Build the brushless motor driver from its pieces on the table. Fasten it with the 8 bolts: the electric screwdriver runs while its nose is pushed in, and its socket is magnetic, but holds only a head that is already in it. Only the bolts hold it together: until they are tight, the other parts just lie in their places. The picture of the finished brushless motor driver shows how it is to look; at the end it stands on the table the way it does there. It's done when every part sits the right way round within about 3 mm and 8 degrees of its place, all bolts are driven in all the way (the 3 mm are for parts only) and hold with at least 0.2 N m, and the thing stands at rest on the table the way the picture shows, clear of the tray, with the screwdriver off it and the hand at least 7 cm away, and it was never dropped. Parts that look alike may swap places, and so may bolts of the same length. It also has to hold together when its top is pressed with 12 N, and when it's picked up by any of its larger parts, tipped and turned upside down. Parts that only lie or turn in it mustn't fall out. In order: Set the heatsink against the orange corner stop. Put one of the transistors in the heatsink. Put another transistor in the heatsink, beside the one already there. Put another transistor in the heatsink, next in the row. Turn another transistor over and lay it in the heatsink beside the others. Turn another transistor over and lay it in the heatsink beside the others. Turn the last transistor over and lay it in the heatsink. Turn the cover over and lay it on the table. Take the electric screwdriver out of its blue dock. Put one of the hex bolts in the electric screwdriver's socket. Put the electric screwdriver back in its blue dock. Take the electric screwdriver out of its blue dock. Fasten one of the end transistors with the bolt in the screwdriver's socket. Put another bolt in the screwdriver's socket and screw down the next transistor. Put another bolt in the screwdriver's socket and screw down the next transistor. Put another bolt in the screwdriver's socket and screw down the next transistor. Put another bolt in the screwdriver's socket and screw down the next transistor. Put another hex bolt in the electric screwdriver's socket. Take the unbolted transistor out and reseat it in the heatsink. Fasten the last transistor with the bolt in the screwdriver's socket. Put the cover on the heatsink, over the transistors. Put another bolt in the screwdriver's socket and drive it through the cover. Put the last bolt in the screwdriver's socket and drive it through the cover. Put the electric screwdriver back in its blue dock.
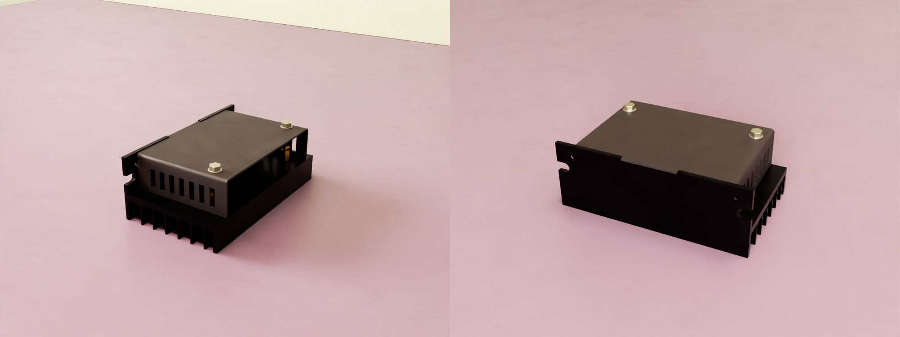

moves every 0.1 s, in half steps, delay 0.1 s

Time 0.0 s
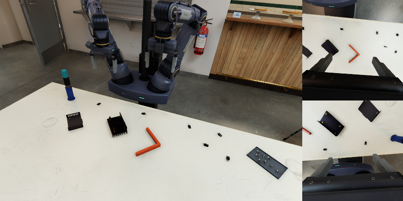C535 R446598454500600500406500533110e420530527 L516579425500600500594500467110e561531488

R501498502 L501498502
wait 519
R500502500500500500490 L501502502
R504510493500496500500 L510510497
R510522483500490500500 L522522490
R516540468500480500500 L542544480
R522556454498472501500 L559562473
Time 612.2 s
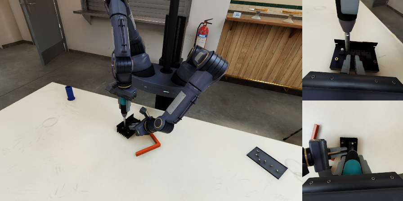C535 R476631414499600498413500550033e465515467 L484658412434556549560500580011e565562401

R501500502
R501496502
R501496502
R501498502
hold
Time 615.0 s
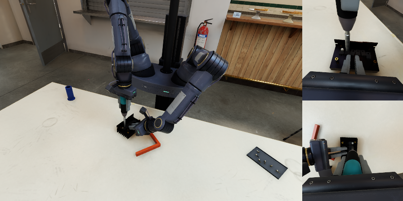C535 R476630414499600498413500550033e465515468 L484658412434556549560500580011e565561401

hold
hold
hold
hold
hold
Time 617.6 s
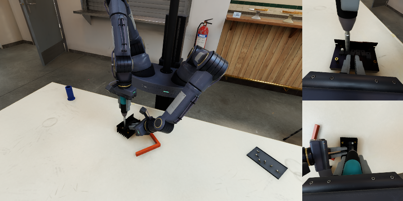C535 R476630414499600498413500550033e465515468 L484658412434556549560500580011e565561401

hold
hold
hold
hold
hold
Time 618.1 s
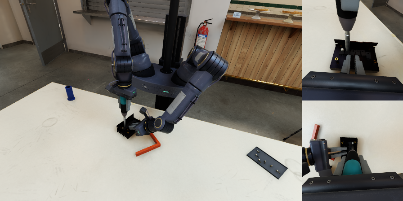C535 R476630414499600498413500550033e465515468 L484658412434556549560500580011e565561401

hold
hold
hold
hold
hold
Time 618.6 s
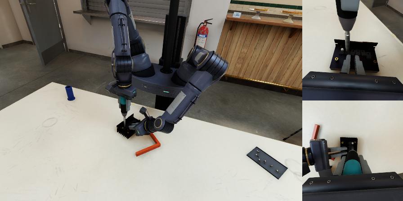C535 R476630414499600498413500550033e465515468 L484658412434556549560500580011e565561401

hold
hold
hold
hold
hold
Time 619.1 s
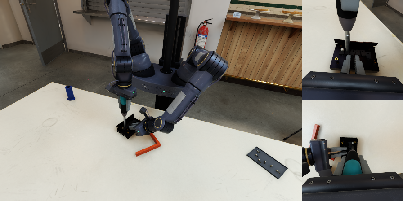C535 R476630414499600498413500550033e465515468 L484658412434556549560500580011e565561401

hold
hold
hold
hold
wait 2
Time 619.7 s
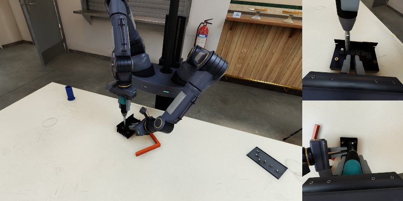C535 R476630414499600498413500550033e465515468 L484658412434556549560500580011e565561401

hold
hold
hold
hold
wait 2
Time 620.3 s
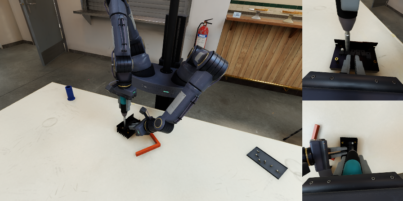C535 R476630414499600498413500550033e465515468 L484658412434556549560500580011e565561401

hold
hold
hold
hold
hold
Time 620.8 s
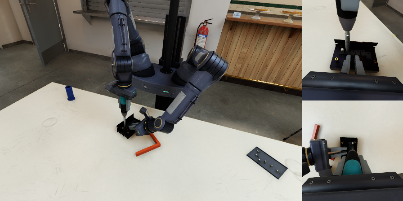C535 R476630414499600498413500550033e465515468 L484658412434556549560500580011e565561401

hold
hold
hold
hold
hold
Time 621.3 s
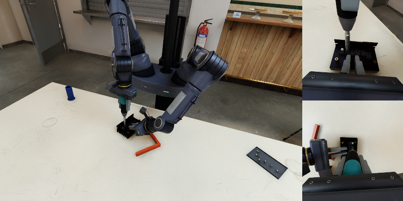C535 R476630414499600498413500550033e465515468 L484658412434556549560500580011e565561401

hold
hold
hold
hold
hold
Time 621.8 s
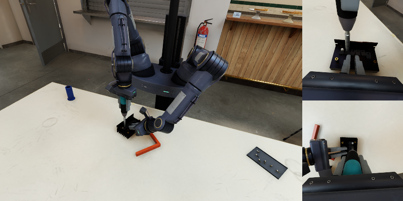C535 R476630414499600498413500550033e465515468 L484658412434556549560500580011e565561401

hold
hold
hold
hold
hold
